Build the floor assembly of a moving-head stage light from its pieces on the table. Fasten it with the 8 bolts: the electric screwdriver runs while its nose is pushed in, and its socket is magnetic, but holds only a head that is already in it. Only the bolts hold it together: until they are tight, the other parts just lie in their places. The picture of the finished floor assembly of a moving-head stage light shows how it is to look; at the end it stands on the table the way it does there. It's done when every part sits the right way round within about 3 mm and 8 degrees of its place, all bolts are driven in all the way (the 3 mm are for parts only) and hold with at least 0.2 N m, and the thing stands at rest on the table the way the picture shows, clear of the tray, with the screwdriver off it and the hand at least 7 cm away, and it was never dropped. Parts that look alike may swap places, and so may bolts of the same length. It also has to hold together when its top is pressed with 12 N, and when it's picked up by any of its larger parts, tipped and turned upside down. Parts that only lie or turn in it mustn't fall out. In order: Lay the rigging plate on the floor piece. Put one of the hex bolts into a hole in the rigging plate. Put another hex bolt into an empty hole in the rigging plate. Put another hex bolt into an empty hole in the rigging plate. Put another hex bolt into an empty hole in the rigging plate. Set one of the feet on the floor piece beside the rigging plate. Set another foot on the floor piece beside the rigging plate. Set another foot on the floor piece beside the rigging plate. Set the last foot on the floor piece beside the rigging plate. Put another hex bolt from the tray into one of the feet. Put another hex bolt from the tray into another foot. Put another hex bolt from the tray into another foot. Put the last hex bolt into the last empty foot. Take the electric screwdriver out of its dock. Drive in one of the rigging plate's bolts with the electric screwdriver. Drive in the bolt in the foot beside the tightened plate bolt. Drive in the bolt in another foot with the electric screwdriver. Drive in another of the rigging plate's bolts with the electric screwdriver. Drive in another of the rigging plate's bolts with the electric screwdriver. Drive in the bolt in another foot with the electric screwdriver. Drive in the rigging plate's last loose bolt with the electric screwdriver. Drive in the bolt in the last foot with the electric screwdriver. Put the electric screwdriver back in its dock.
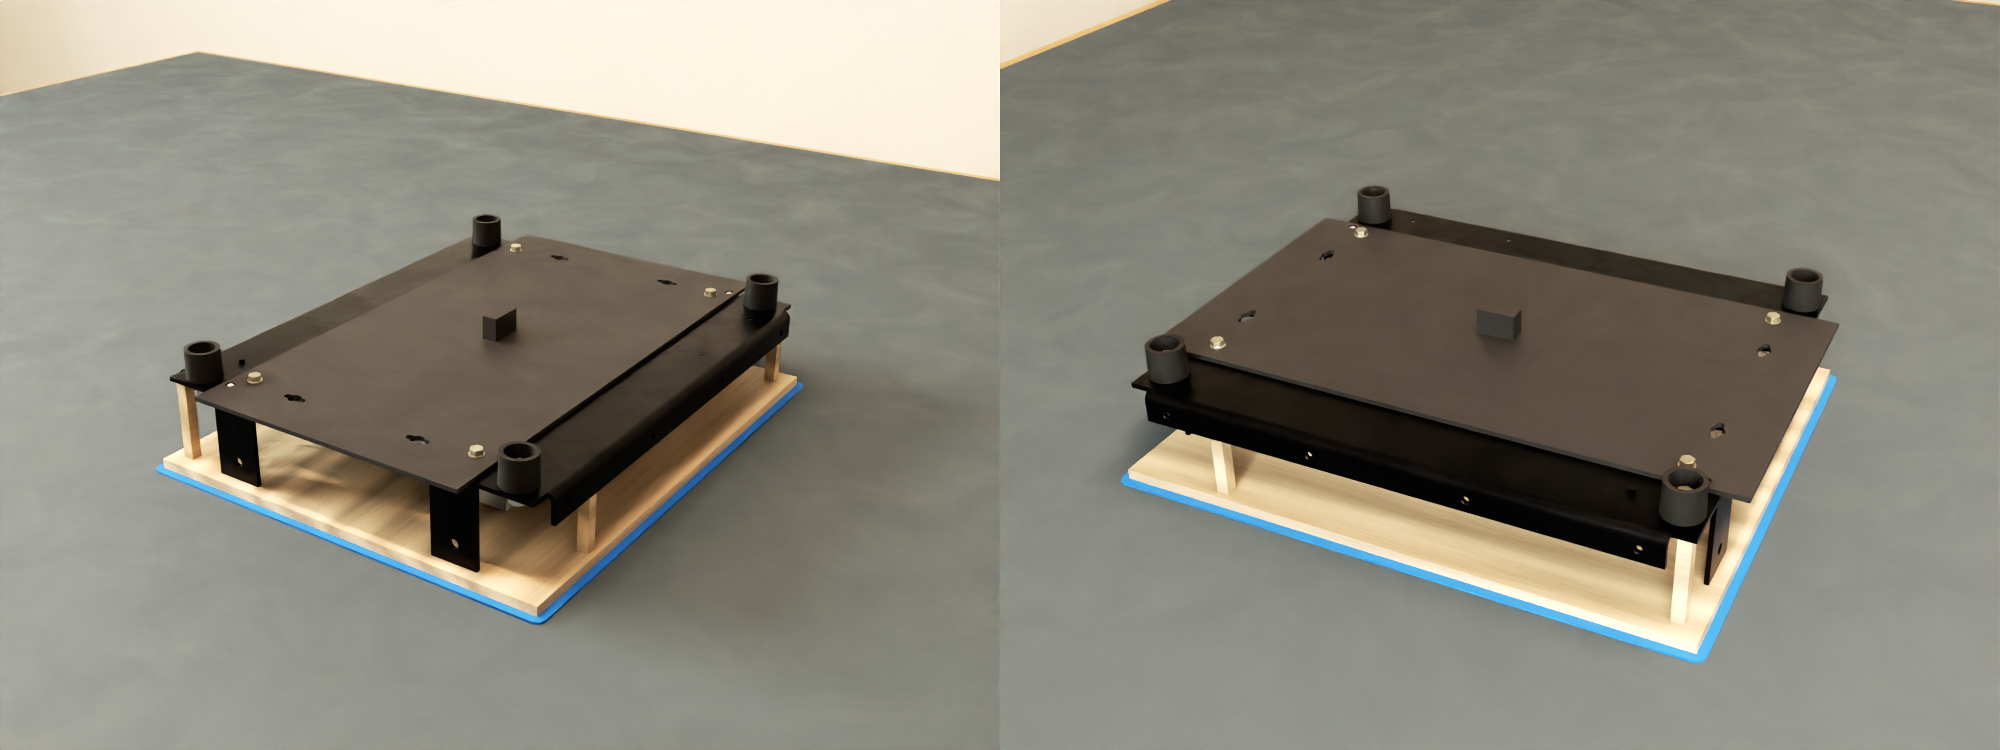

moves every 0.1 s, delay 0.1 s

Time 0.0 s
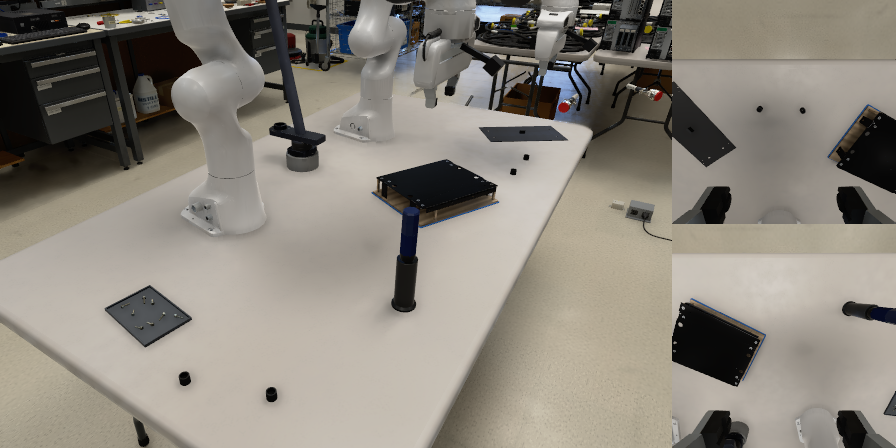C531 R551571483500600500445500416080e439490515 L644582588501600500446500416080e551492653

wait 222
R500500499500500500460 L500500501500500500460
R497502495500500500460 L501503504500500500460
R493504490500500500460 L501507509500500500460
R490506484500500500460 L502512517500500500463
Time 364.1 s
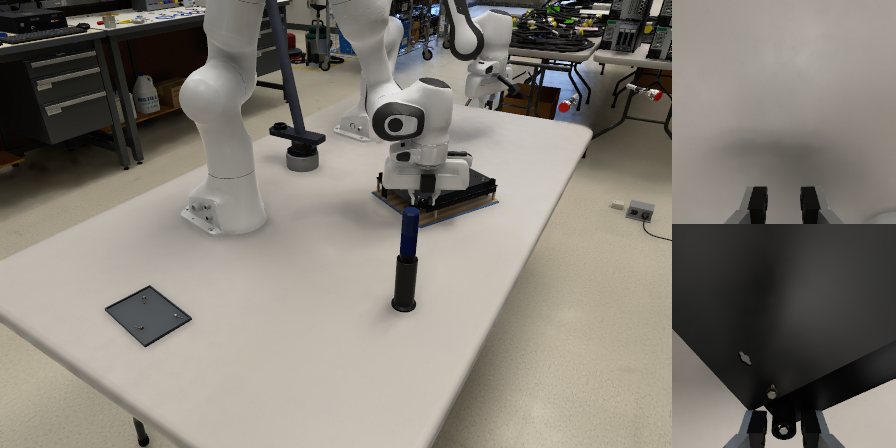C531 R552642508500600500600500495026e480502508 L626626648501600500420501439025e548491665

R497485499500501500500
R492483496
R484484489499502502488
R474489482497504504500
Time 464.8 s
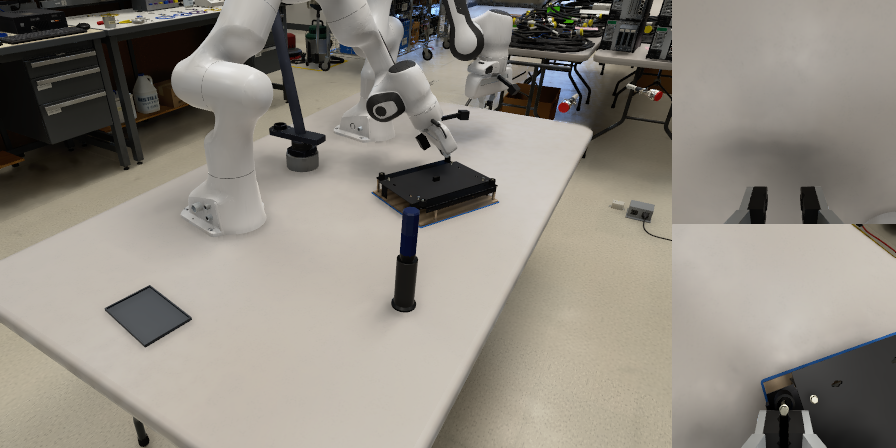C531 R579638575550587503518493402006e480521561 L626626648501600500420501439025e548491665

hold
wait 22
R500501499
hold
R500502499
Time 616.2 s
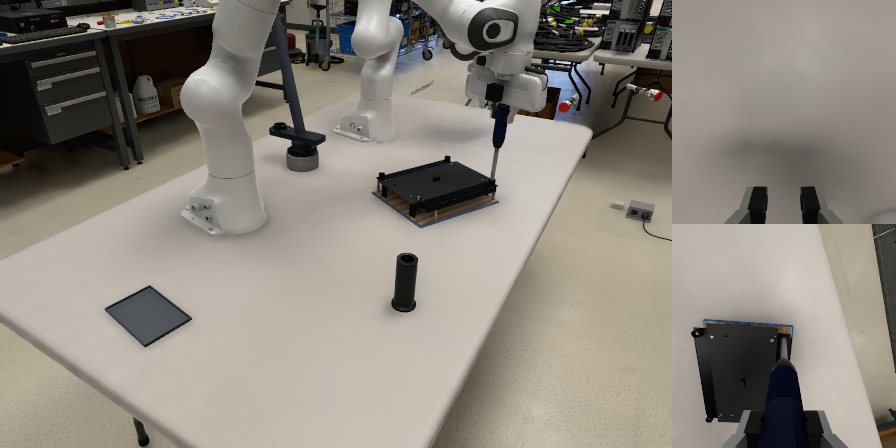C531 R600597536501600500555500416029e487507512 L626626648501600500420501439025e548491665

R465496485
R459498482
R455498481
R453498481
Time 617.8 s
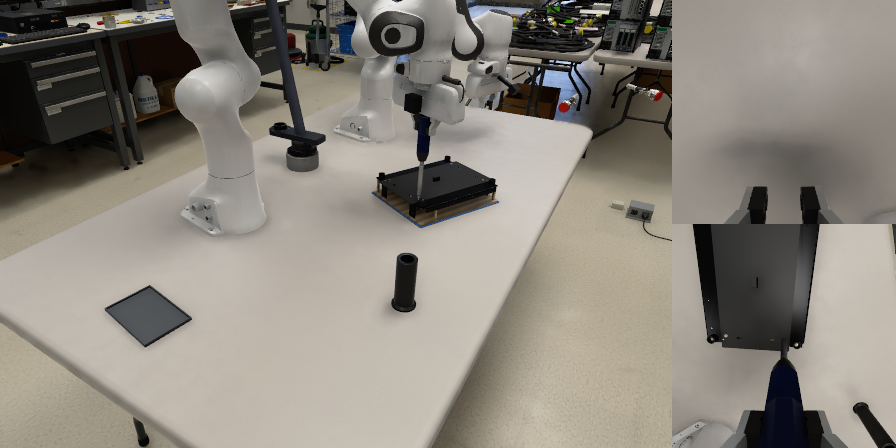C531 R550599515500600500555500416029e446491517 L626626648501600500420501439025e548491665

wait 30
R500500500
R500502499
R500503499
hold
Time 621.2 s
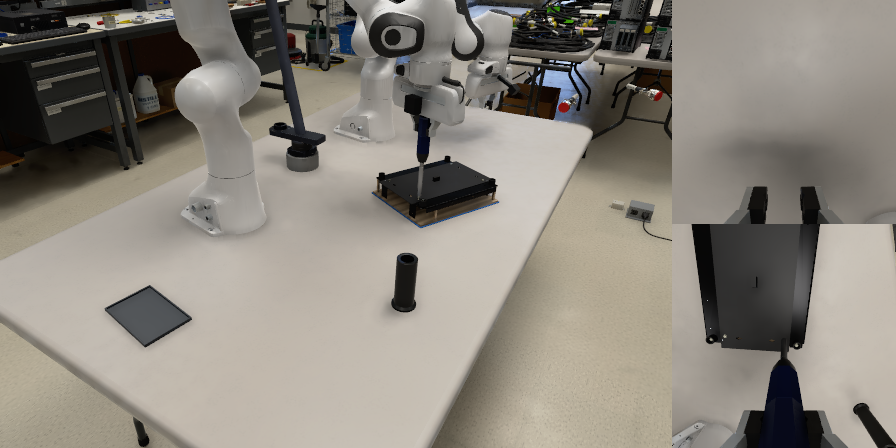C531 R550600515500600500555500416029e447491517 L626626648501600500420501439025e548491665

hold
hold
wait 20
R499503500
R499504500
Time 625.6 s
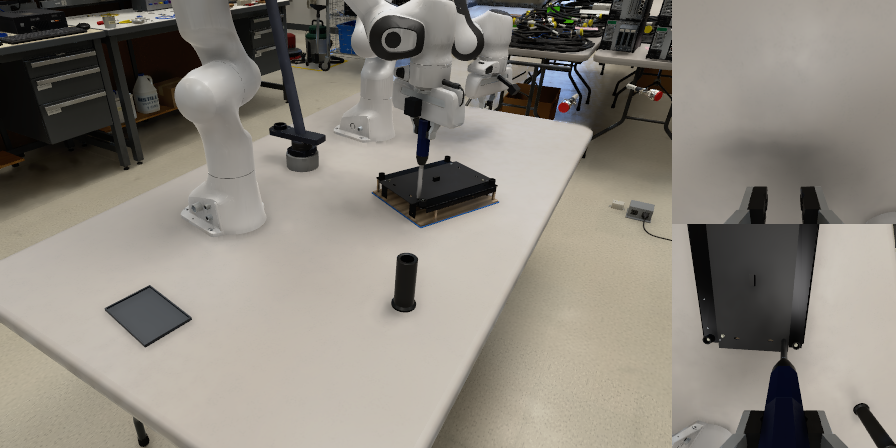C531 R550601515500600499555500416029e448491516 L626626648501600500420501439025e548491665

hold
hold
R499504501
hold
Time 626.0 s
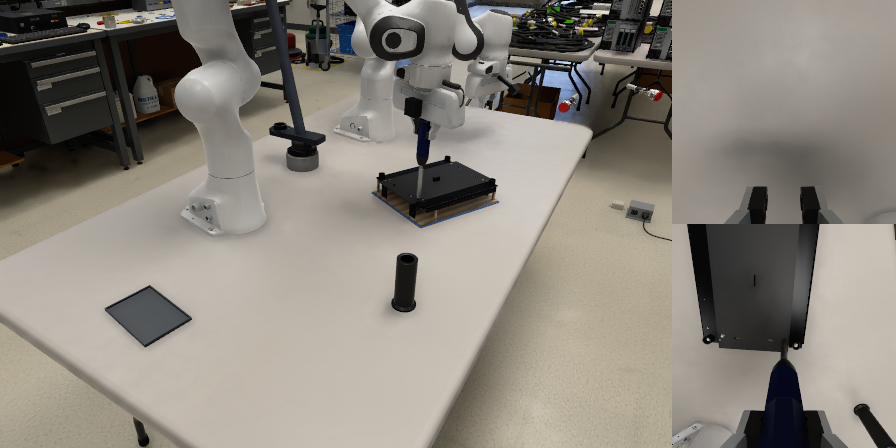C531 R550601515500600499555500416029e448491516 L626626648501600500420501439025e548491665

hold
R500504500
hold
hold
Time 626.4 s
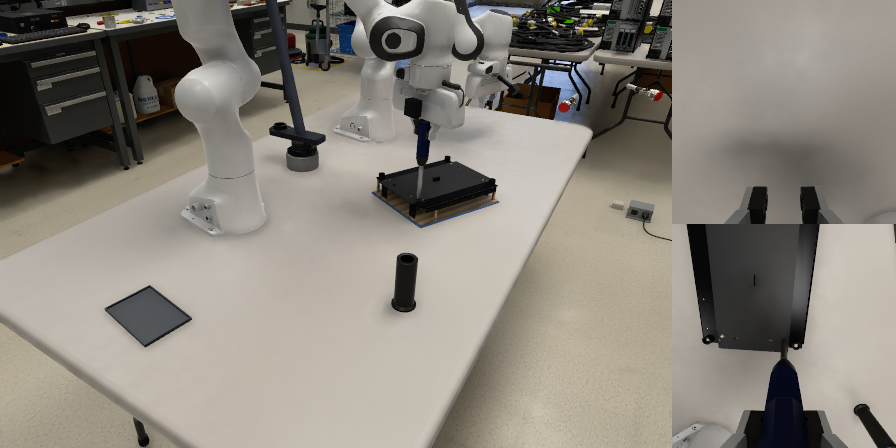C531 R550602515499600499555500416029e448491516 L626626648501600500420501439025e548491665

hold
R499504501
hold
hold
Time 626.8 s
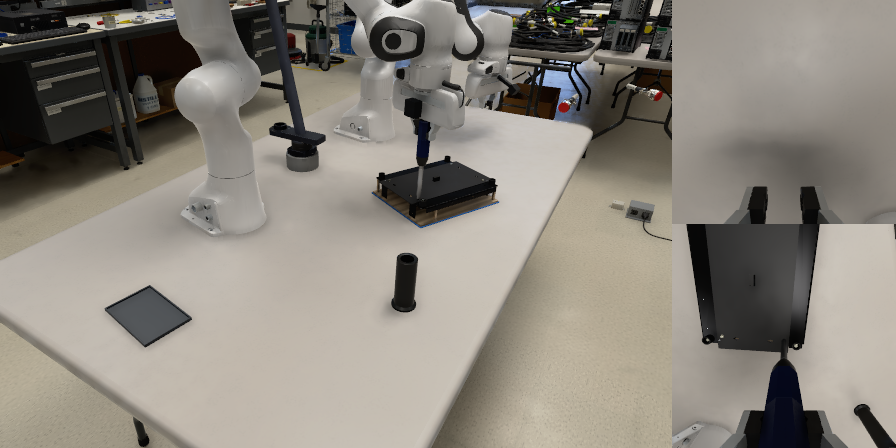C531 R550602515500600499555500416029e448491516 L626626648501600500420501439025e548491665

R500504500
hold
hold
hold
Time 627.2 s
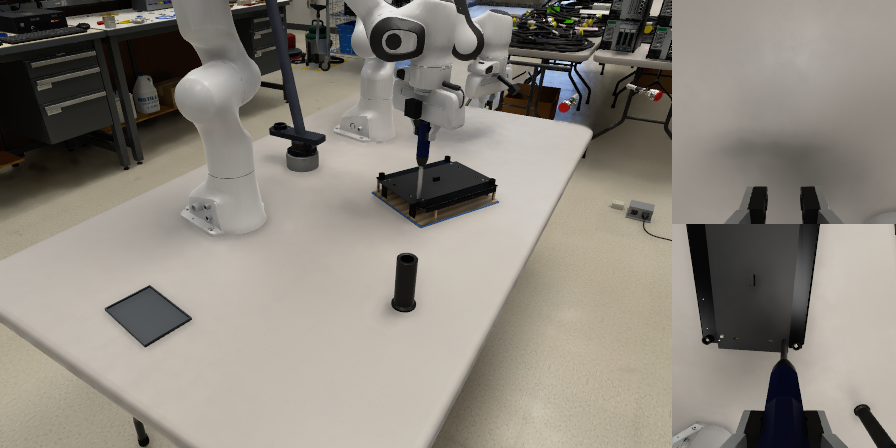C531 R550602515499600499555500416029e448491516 L626626648501600500420501439025e548491665

R499504501
hold
hold
hold
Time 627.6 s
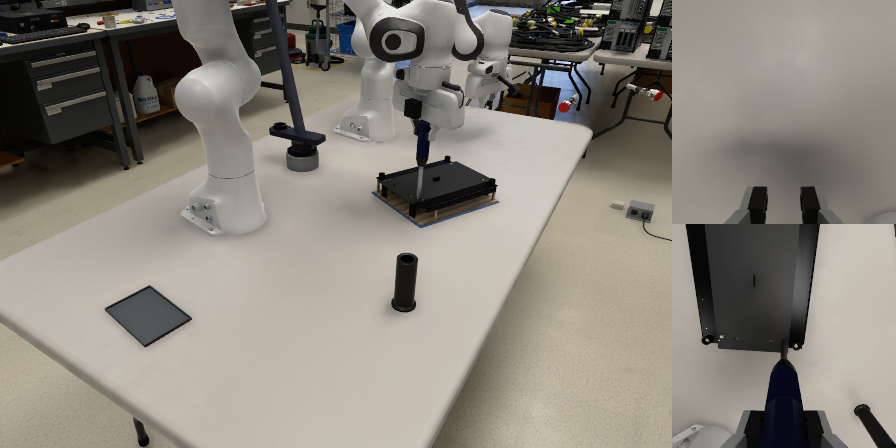C531 R550602515500600499555500416029e448491516 L626626648501600500420501439025e548491665

R500504500
hold
hold
R499504501
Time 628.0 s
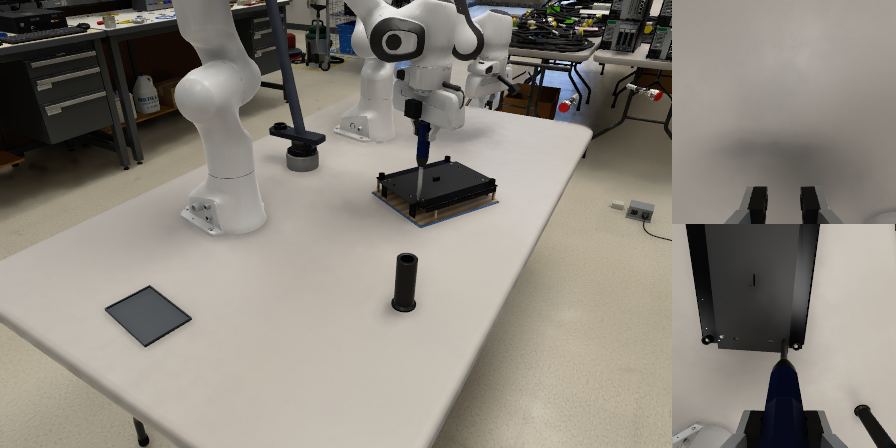C531 R550602515499600499555500416029e448491516 L626626648501600500420501439025e548491665

hold
hold
hold
R499504500
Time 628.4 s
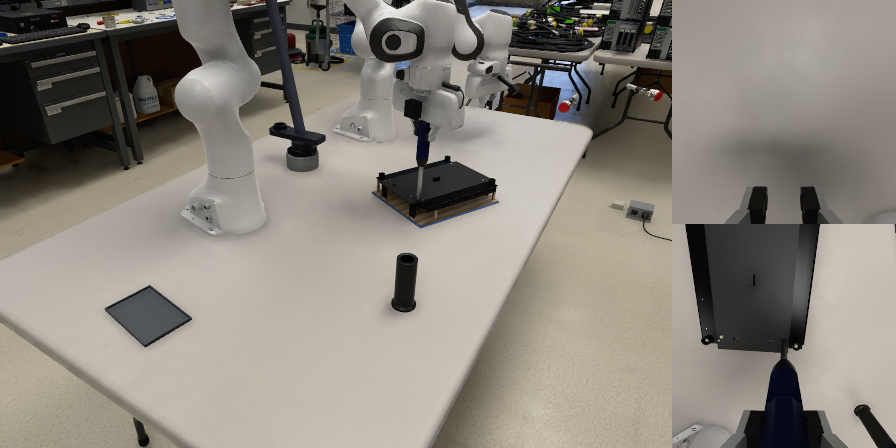C531 R550602515500600499555500416029e448491516 L626626648501600500420501439025e548491665

hold
hold
R500504501
hold
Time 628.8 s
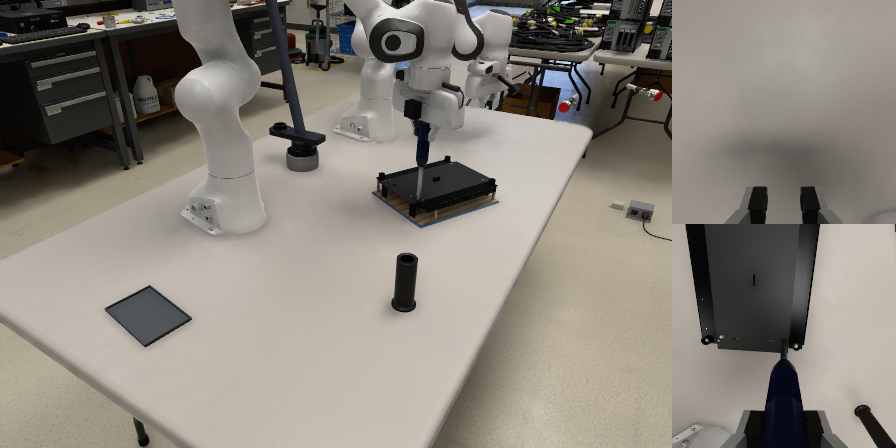C531 R550602515500600499555500416029e448491516 L626625648501600500420501439025e548491665

hold
R499504500
hold
hold
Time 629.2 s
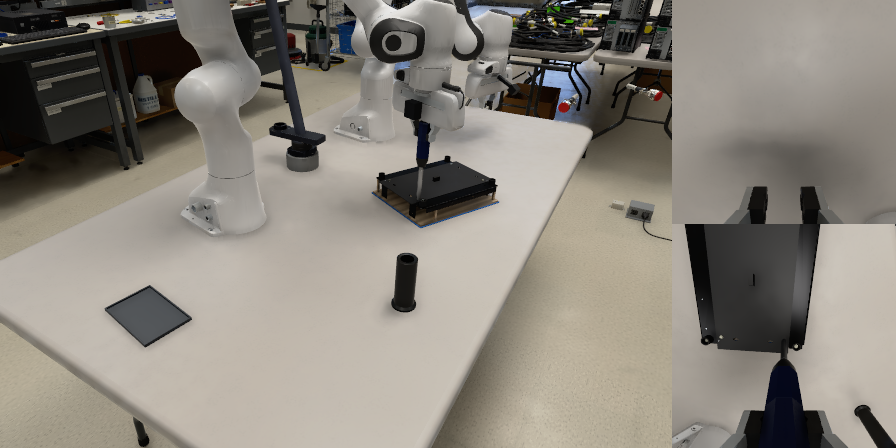C531 R550603515500600499555500416029e449491516 L626626648501600500420501439025e548491665

hold
hold
hold
hold
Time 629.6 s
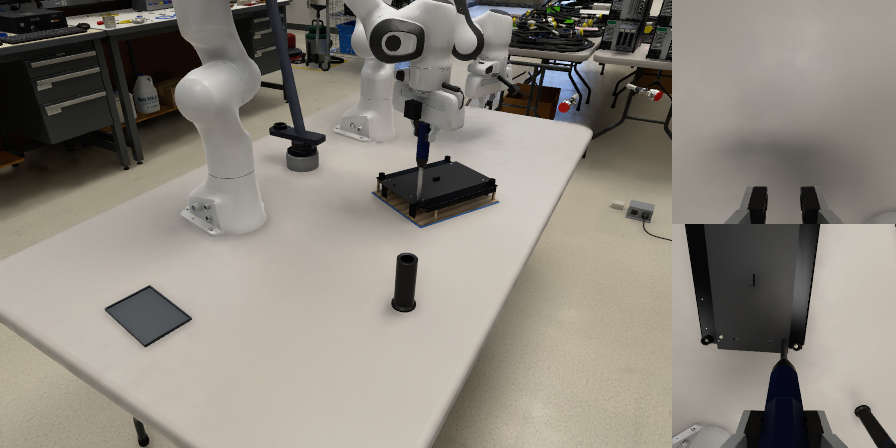C531 R550603515500600499555500416029e449491516 L626626648501600500420501439025e548491665

hold
hold
hold
R500504500
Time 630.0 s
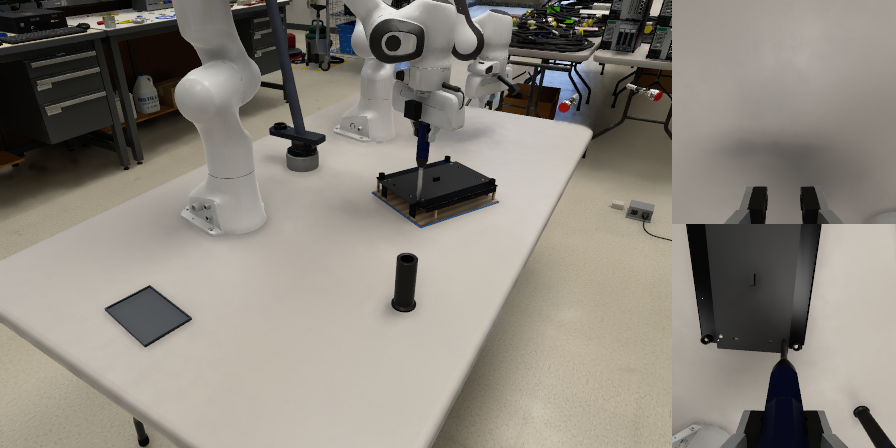C531 R550603515500600499555500417029e449491516 L626626648501600500420501439025e548491665

hold
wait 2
R499504501
hold
hold
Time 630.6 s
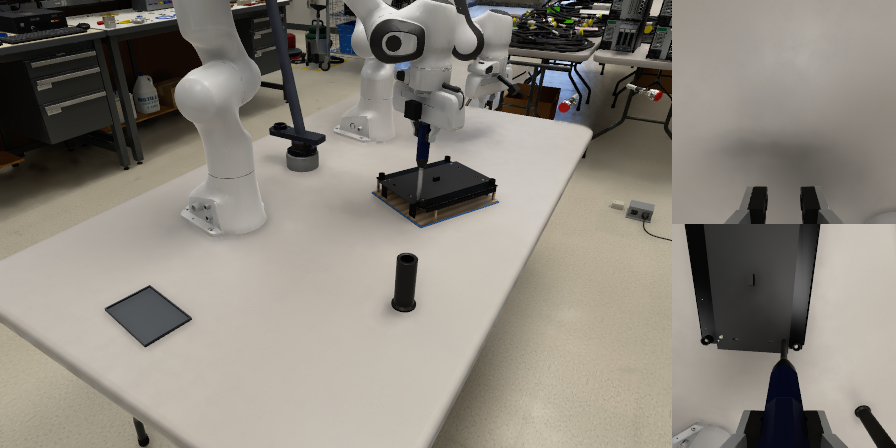C531 R550603515499600499555500416029e449491516 L626626648501600500420501439025e548491665

hold
hold
hold
hold
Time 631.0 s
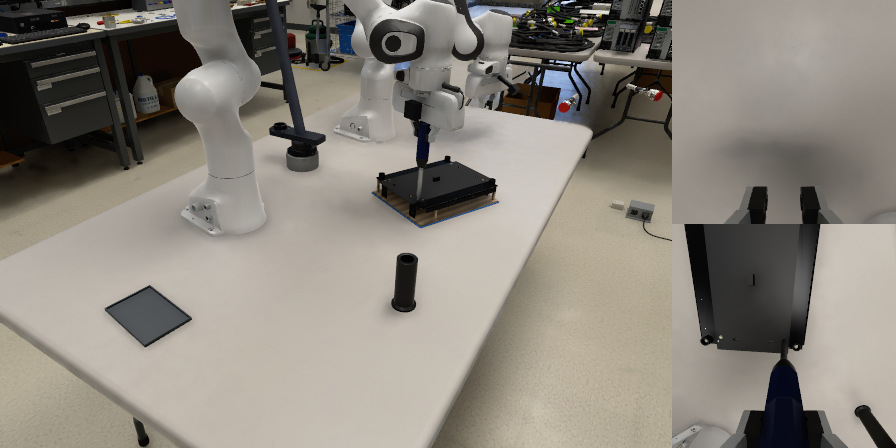C531 R550603515500600499555500416029e449491516 L626626648501600500420501439025e548491665

hold
hold
hold
hold
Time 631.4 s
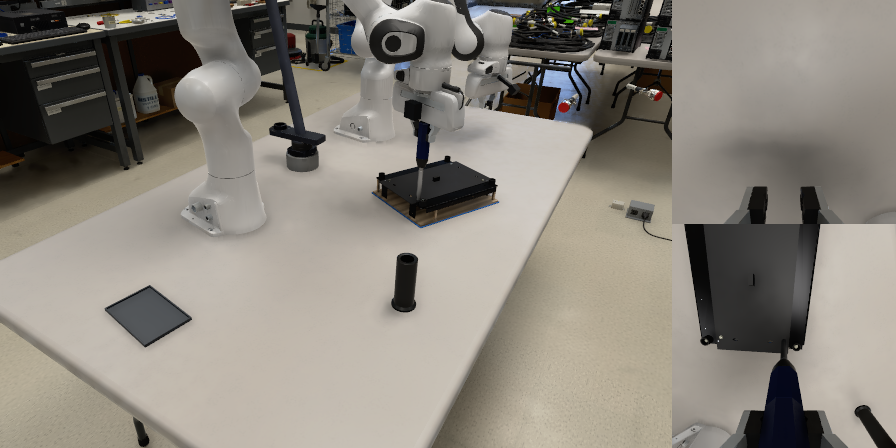C531 R550603515500600499555500416029e449491516 L626626648501600500420501439025e548491665

R499503500
R499502500
R499501501
hold
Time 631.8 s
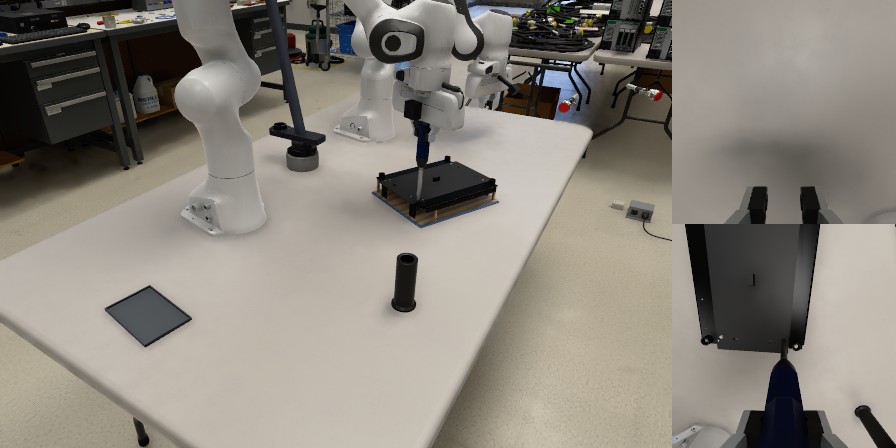C531 R550602515500600500555500416029e448491516 L626626648501600500420501439025e548491665

R500502501
R500502500
hold
hold
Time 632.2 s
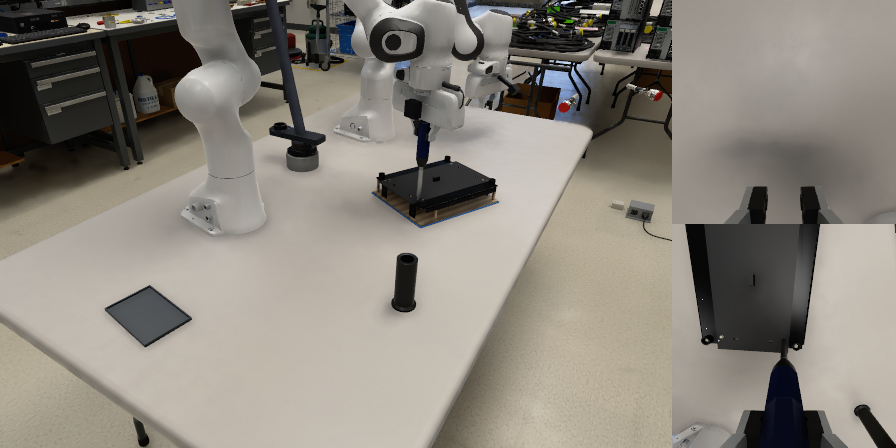C531 R550602515500600499555500416029e448491516 L626626648501600500420501439025e548491665

hold
hold
hold
R499503501
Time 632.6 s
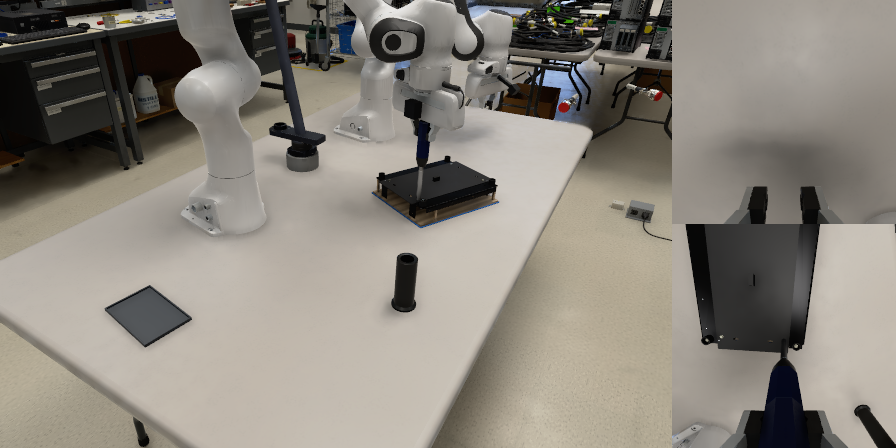C531 R550602515500600499555500416029e448491516 L626626648501600500420501439025e548491665

R499504501
hold
R500504500
hold
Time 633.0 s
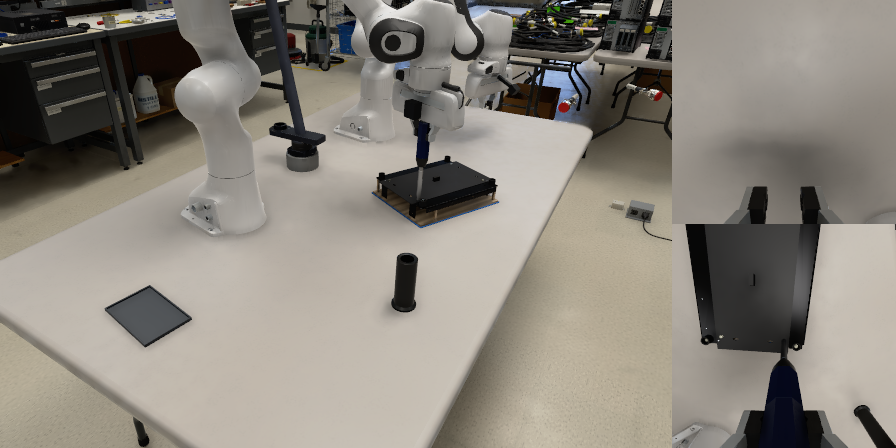C531 R550602515500600499556499417029e448491516 L626625648501600500420501439025e548491665

hold
R499504501
hold
hold
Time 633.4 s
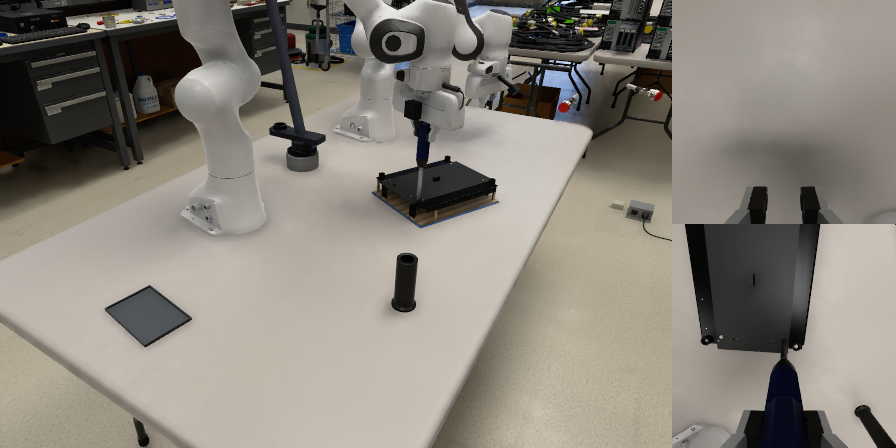C531 R550603515500600499555500416029e449491516 L626626648501600500420501439025e548491665

hold
hold
hold
hold
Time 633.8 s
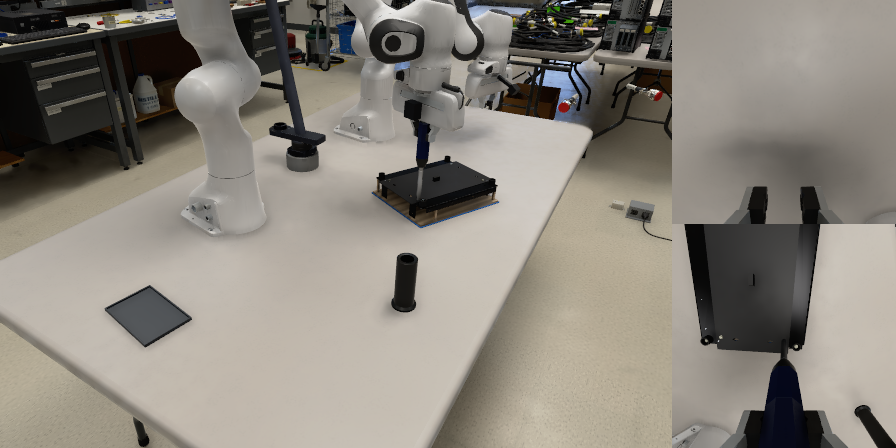C531 R550603515500600499555500416029e449491516 L626626648501600500420501439025e548491665

hold
hold
hold
hold
